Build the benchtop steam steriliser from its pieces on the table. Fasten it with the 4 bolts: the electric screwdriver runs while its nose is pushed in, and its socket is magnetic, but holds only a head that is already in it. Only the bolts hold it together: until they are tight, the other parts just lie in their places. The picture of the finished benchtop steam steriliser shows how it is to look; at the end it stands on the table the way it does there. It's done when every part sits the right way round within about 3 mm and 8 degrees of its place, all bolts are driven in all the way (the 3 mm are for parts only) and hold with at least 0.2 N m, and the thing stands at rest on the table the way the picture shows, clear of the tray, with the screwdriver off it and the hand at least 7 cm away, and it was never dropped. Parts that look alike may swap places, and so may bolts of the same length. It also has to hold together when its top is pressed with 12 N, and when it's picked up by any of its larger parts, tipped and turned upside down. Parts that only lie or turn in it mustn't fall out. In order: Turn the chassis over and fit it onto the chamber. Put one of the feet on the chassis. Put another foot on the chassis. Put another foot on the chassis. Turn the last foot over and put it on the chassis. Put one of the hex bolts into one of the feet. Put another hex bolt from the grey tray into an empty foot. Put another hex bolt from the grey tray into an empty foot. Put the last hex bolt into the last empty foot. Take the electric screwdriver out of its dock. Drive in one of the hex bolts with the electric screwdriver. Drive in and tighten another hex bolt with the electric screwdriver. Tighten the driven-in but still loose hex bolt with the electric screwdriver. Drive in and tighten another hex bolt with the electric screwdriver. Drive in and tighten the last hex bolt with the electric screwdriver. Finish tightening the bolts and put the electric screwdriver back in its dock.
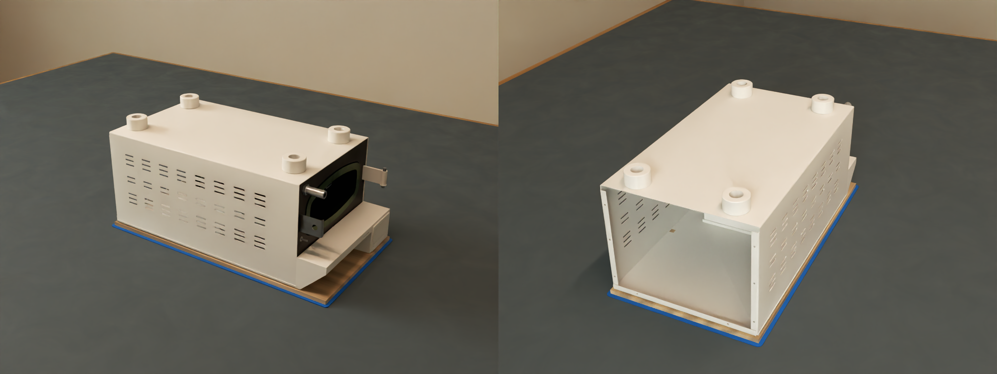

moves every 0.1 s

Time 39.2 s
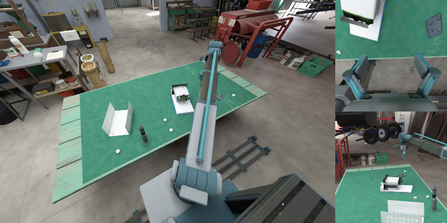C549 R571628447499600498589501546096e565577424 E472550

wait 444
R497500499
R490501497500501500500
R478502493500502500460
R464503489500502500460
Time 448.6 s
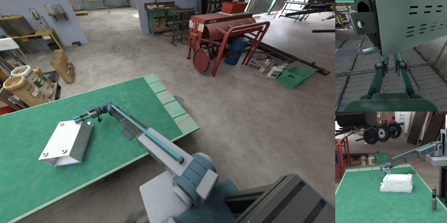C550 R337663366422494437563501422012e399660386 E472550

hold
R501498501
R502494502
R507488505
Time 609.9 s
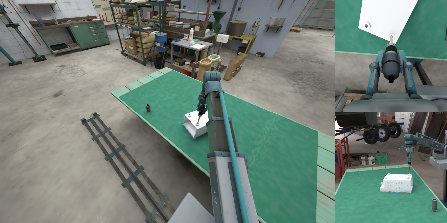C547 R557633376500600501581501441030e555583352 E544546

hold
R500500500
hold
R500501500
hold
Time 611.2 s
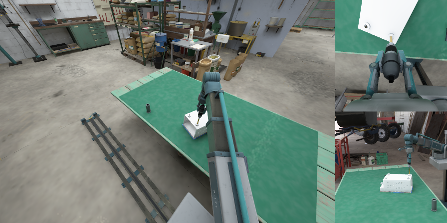C547 R557633377500600501581501441030e555584352 E544546

hold
hold
hold
hold
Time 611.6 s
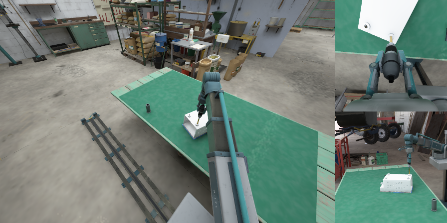C547 R557633377500600501581501441030e555584352 E544546

hold
hold
hold
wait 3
R500500499
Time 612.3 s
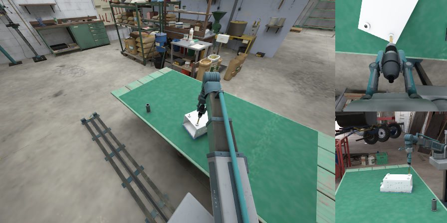C547 R557633377500600501581501441030e555584352 E544546

hold
hold
R500500500
hold
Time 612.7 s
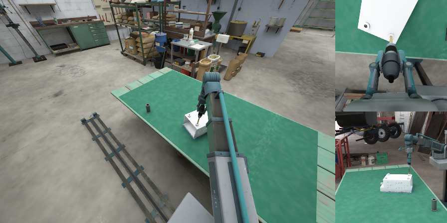C547 R557634376500600501581501441030e555584352 E544546

hold
hold
hold
hold
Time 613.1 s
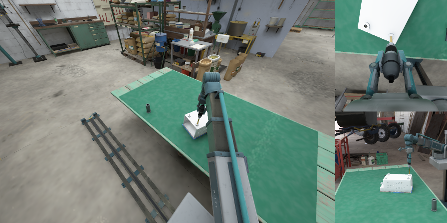C547 R557634376500600501581501441030e555584352 E544546

hold
hold
hold
hold
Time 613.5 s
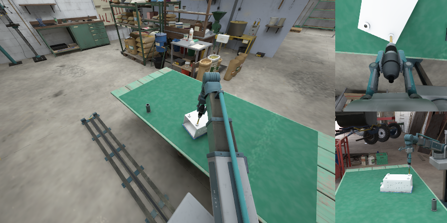C547 R557634376500600501581501441030e555584352 E544546

hold
hold
hold
hold
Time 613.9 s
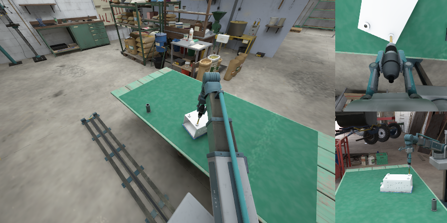C547 R557634376500600501581501441030e555584352 E544546

hold
hold
hold
hold
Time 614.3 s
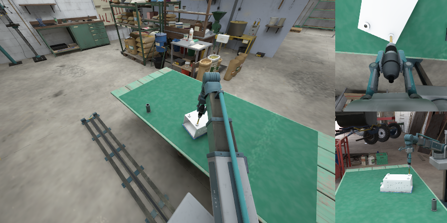C547 R557634376500600501581501441030e555584352 E544546

hold
R500499500
R500498500
R500497500
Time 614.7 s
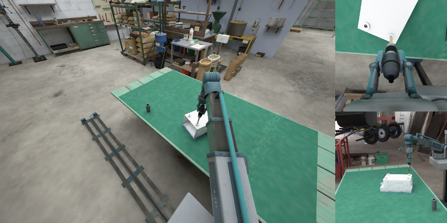C547 R557633376500600501581501441030e555584352 E544546

R499497499
R498498498
R498499497
R497499497
